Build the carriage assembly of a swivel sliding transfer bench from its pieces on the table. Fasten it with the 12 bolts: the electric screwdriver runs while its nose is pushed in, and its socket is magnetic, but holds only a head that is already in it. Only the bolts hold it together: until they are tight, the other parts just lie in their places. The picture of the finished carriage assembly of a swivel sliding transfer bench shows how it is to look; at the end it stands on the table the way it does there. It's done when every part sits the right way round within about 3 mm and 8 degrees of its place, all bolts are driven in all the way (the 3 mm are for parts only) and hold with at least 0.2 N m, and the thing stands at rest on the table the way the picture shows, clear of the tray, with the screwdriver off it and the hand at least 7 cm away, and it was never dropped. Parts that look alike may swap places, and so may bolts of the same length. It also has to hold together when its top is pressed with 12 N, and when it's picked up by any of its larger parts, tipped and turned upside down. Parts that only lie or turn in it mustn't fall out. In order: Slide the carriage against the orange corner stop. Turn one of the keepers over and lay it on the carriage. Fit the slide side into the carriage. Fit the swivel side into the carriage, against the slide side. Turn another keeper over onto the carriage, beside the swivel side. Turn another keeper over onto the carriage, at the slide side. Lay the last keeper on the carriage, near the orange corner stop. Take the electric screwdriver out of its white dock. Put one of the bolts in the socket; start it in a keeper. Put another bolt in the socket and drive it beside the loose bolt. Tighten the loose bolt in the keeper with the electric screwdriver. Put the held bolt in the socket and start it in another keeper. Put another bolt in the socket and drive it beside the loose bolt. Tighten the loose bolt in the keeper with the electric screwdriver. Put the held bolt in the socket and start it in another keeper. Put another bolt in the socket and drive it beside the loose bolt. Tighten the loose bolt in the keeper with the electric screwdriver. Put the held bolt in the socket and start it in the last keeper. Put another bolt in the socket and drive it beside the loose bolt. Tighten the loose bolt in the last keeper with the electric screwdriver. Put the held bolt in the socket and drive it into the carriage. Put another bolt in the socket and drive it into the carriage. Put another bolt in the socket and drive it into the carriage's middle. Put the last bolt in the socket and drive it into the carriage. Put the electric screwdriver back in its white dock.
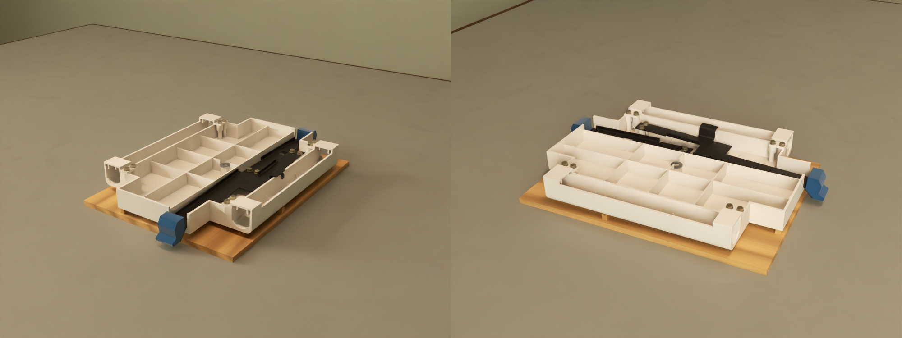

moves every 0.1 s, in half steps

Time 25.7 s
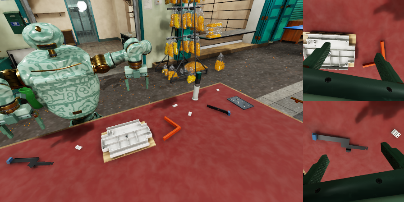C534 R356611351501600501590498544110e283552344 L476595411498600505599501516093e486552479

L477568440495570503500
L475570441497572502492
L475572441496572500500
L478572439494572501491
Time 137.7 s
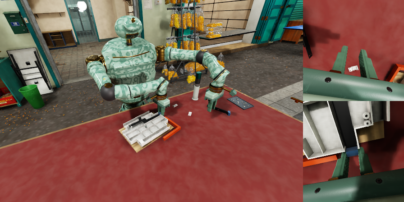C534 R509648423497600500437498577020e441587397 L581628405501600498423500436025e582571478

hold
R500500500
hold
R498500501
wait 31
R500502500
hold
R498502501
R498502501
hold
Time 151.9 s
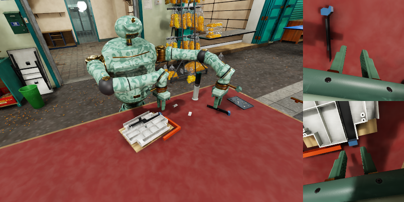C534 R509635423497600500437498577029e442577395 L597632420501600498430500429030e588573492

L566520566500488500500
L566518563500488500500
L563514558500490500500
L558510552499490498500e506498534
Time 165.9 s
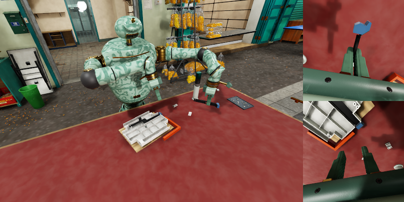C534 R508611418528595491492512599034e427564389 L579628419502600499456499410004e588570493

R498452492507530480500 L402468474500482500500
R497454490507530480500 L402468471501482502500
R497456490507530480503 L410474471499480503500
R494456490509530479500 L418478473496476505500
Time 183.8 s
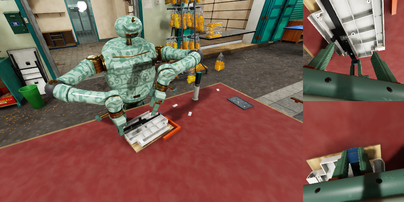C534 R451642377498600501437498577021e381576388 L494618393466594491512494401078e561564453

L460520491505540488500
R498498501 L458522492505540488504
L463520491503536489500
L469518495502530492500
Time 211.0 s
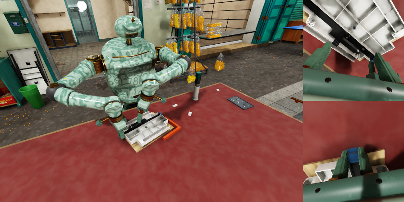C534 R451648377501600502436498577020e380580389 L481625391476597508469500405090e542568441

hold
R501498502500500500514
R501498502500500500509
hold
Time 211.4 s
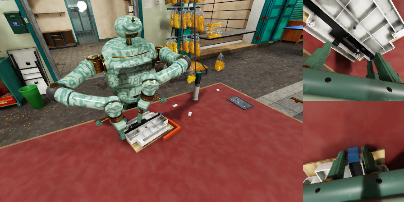C534 R451648377501600502436498577029e380580389 L481625391476597508469500405090e542568441

hold
R498498501
R498494501
R500488500
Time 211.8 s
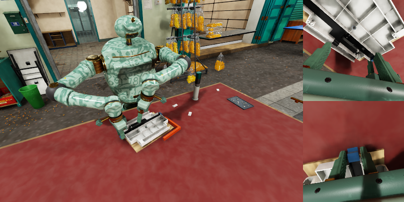C534 R451647377501600503436498576029e380580389 L481625391476597508469500405090e542568441

R500476500
R500464500
R499452503
R500450504
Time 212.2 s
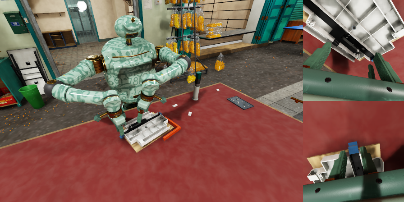C534 R451639377501600502436499576029e379576389 L481625391476597508469500405090e542568441

R502458503
R503472501
R503486501
hold
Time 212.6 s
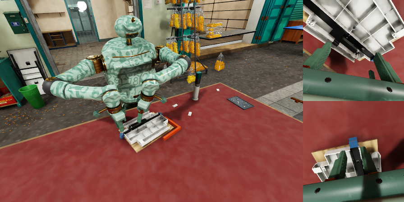C534 R452634378501600502436499576029e379572389 L481625391476597508469500405090e542568441

hold
R498500501
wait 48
L501500502500500500503
L509500504
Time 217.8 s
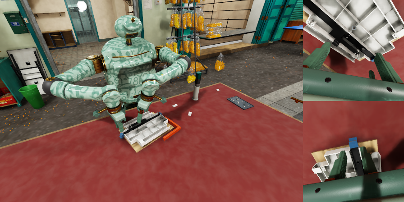C534 R452634378501600502436498576029e379572389 L481625391476597508469500405093e542568441

L523502508499500498493
L539506517498500497500
L555510524497502495490
L569510532498502492500e556492530
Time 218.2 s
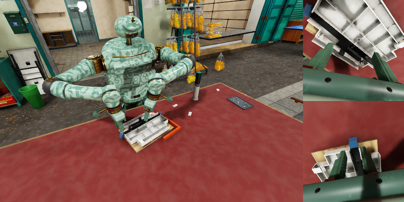C534 R452634378501600503436498576029e379573389 L492627395480598506468499405082e550568445

L578510536498502492496
L582512538498502492500
L585516539498502492496
L582516538498502492500
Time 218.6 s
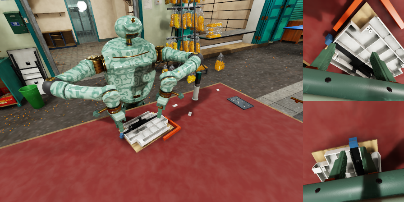C534 R452634378501600502436499576029e379573388 L510630403485599504467499406074e564568454

L581516536498502492496
L581514536498502492500
L582512538499500491496
L586510541499500491500
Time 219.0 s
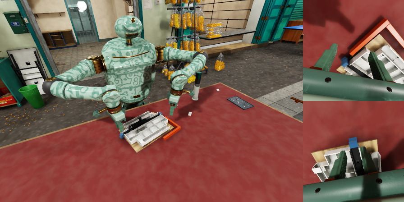C534 R452634378501600503436498576029e379573388 L528633411492600502466499406066e575570466

L587508540498502492496e542498561
L586510538498502492500
L585514536498502492497
L577514534498502492500
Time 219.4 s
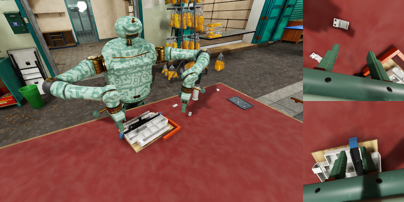C534 R452634378501600502436498576029e379573388 L547636419497600500465499406059e584571481

L565510529498502492500
L545508522499500494500
L528506516
L512504509
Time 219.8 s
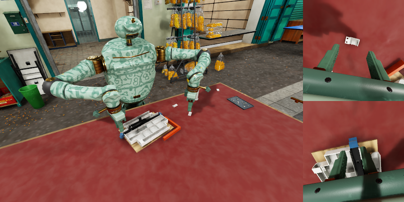C534 R452634378501600502436498576029e379573388 L556638424500600499464499407059e587572489

hold
L500498500
hold
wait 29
L500502500499502498497
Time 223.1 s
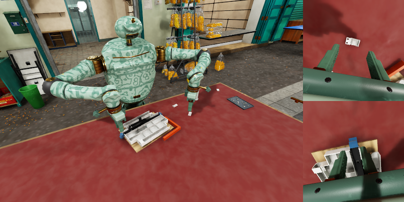C534 R452634378501600502436498576029e379573388 L557638424500600499464499407059e587572489

L500508500
L499516503500502500494
L499526503
L502534503500502500497
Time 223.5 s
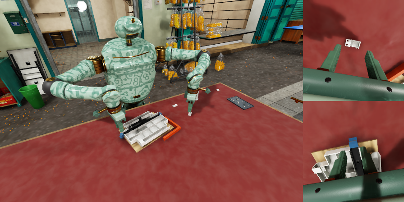C534 R452634378501600502436498576029e379573388 L557642424501600499463499407051e587574489

L504536502
L505534504500502500500
L500526504
L499518503
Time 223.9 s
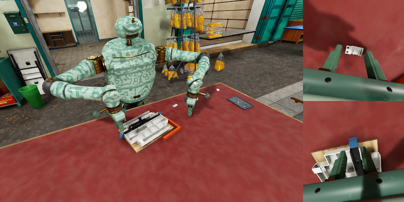C534 R452634378501600502436498576029e379573388 L557649424501600499462500408048e587578489

L498510501
L500506500
hold
hold
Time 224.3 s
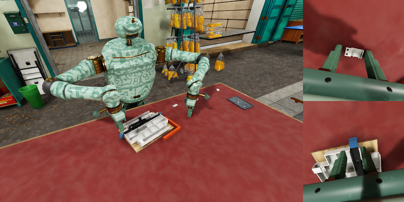C534 R452634378501600502436498576029e379573388 L557651424501600499462500408048e587579489

L498498501500500500460
L498498501500500500460
L501498502500500500490
L501498502500500500490
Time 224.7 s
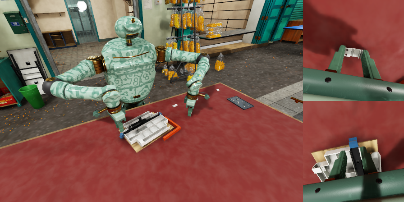C534 R452634378501600502436498576029e379573388 L557651424501600499462500408035e587579489

L500498500499500498490
hold
L498500501
hold
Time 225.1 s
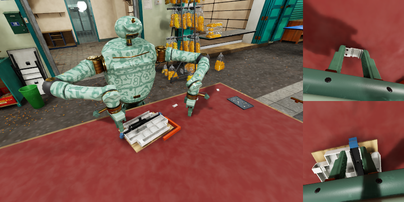C534 R452634378501600502436498576029e379573388 L557651424502600499462499408035e587579489

hold
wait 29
L501494502
L499484503
L499470503
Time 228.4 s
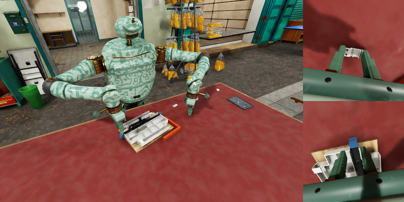C534 R452634378500600502436498576029e379573388 L557649425502600499462499408035e587578490

L498450501
L498436501e502462503
L498430501501500502500
L498438501
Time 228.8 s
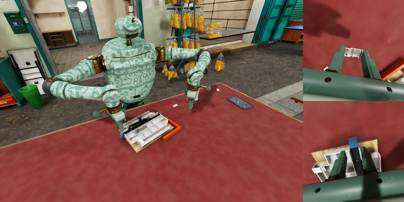C534 R452634378501600502436498576029e379573388 L557635425501600498462499408035e587571491

L498458501
L498476501
hold
L500496500
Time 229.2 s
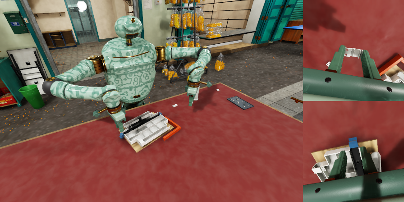C534 R452634378501600502436498576029e379573388 L557631425501600499462499408035e587568491

hold
hold
hold
B500494500
B500482500
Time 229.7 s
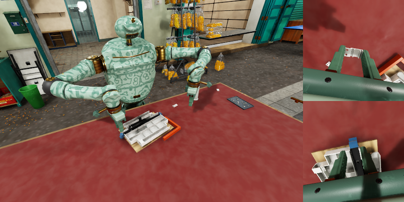C534 R452634378500600502436498576029e378573388 L557631424501600499462499408035e586568490

B500468499
B500457499
B501450499
B501447499
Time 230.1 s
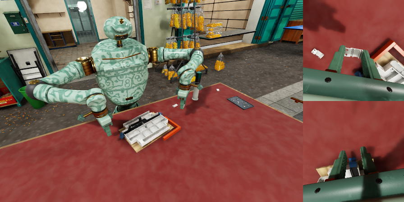C534 R434634370500600502436498577029e362573381 L540630416501600499461499408035e570568482

B500449500
B500457500
B500467499
B500480499
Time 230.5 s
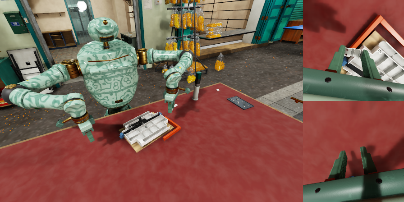C534 R417634361501600503436499577029e344573373 L522630408501600499461499408035e553568474

hold
R505498504498500501500
hold
hold
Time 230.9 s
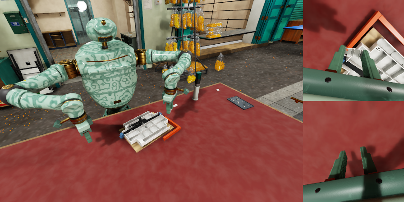C534 R415634361500600502436499577029e343573372 L521631407501600499461499408035e551568473

R497498499
hold
hold
hold
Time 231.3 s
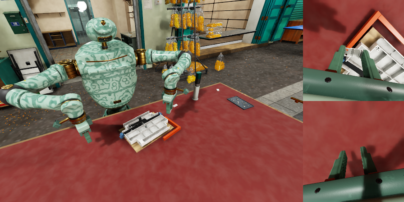C534 R415634361500600502436499577029e343573372 L520631407501600499461499408035e551568473

hold
hold
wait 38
R504496502502500496500 L495498499499502503500
R510490506506500490500 L484496493495506507500
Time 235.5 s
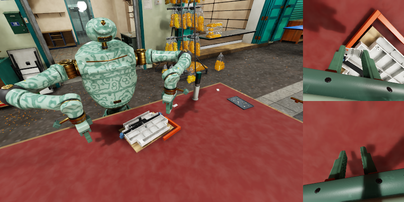C534 R416634361502600503436499577029e342573372 L520630407500600499461499408035e551568473

R520482514509500479500 L468492488490512515500
R531472521515500466500 L452488484486520524500
R542462529521500453503 L436482481481528532500
R549452534525500444500 L426474476475532537500
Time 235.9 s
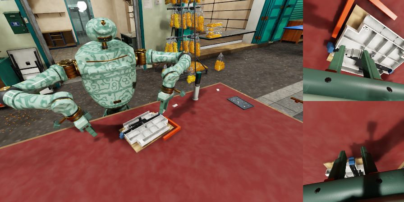C534 R424626366531594516437507577032e337576374 L508627403479597488447479418035e552571474

R553446536527498438500 L422464473470532540500
R553442536529498437496 L424456472467532540500
R553444536529500437500 L424452472464532537500
R554448534529500437500 L423450470459530537500
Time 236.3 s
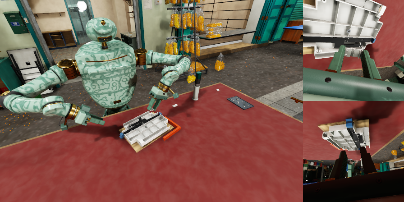C534 R436614374568565534442519580028e330583379 L491618396449582474440444442035e552577475

R553452532529500437500 L423450470456528537500e497532499
R554454529529500435500 L425450474455526535500
R552458526529500435500 L429450476454522533500
R549462525529500437500e535612533 L429450476453520534500
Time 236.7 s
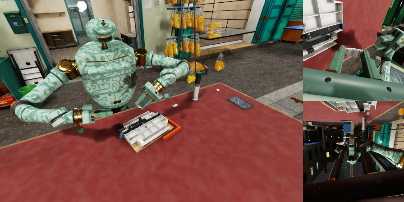C534 R447603380588519543453526584028e330598382 L475606390425555463450416477035e551586474

R545466522526500441500e552628546 L433452476453518531500
R538470517525502447500e561624555 L440454479458512527500
R527476515520502459500e559600554 L452462484466508522500
R518484511514502471500 L468474488476506514500
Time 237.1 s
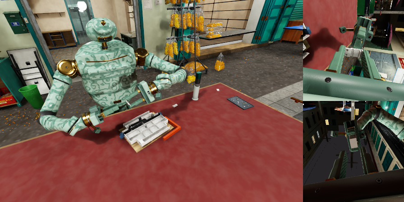C534 R453598383589483543462527588028e342623393 L464598386415531458464407504035e546596471

R510492506508502482500 L483486494486502508500
hold
hold
R499498503
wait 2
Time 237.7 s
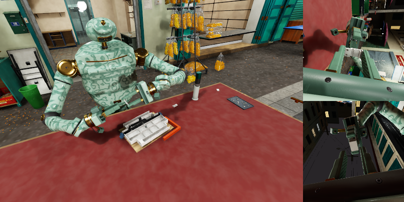C534 R455597384587475542465527590028e345627396 L462596385413526457467406510035e545599470

hold
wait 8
R504498502502498499500e509508504
R510496506502498496500
R519494510501498495500e532520512
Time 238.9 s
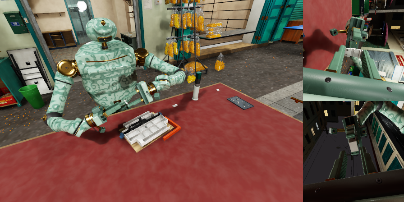C534 R456596384586473542464527590028e347629396 L462596385413526457467406510035e545599470

R529494514503496494500e546526515
R530494515503496494500e548526519
R526492513501498495500e543522519
R518494511
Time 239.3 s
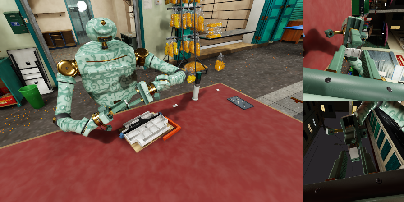C534 R462595387584468544463527589028e357634400 L462596385413526457467406510035e545599470

R511496507e519510510
hold
R501498502
hold
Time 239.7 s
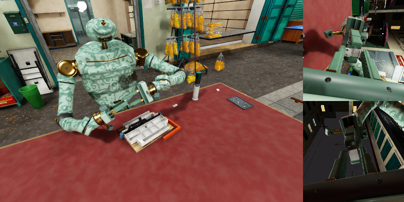C534 R463594388584468544463527589028e360635402 L462596385413526457467406510035e545599470

hold
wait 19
R498500501500500500472
hold
hold
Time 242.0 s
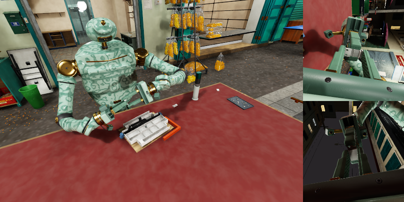C534 R463595388584469544464527589017e359635402 L462596385413526457467406510035e545599470

hold
hold
hold
hold
hold
L500498500500500500515
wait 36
